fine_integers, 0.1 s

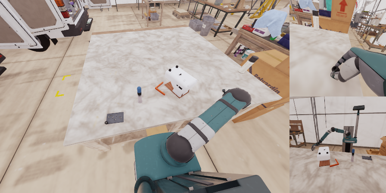R 408 -681 36, 51 -12 -85, -16 -99 4, 10, tips 15 29 124, 15 65 125, 7 44 66. Base. Camera 13 160 801, 59 -10 -80, -17 -99 0
40751,-68117,3576,29380,-2268,8310,990,1540,2933,12408,1501,6479,12545,663,4368,6647,0,0,0

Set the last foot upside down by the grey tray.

40855,-68124,3762,30533,-51,5876,0,1586,3445,12289,1554,6016,12445,655,4368,6637,-2,0,-1
